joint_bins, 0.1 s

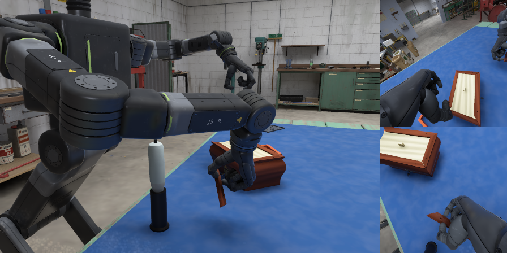R joints 71 25 -81 77 94 -82 28, 420 -53 102, -75 0 -67, 59 47 -66, 8, tips 17 31 106, 18 63 108, 6 45 63, -10 43 56, -22 42 51. L joints 70 92 -62 122 93 -56 26, 390 332 279, -5 -26 -96, -98 18 0, 21, tips 17 -22 106, 17 -72 107, 6 -44 74, -10 -40 66, -21 -39 60. Torso joints 309. Base. Camera 593 -684 401, -35 91 -24, 93 35 -1

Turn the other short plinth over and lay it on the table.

123 134 136 130 135 131 153 0 128 128 128 128 128 128 128 128 128 128 128 128 128 128 128 128 128 128 128 128 128 128 56 128 128 128 128 128 128 128 128 128 128 128 128 128 128 128 128 128 128 128
